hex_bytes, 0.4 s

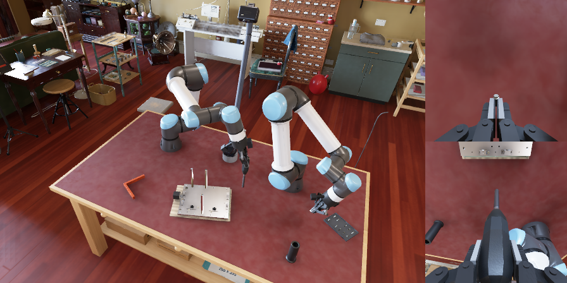R 179 920 1047, 32 95 -4, 9 1 100, 32. L 552 1171 957, -34 92 18, 4 -17 98, 2. Camera 1252, 1 61 79, 100 -2 0

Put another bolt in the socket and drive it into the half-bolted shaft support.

7C78117FC8008007FFBD3B1C84A8D166A9B2A7BFF9
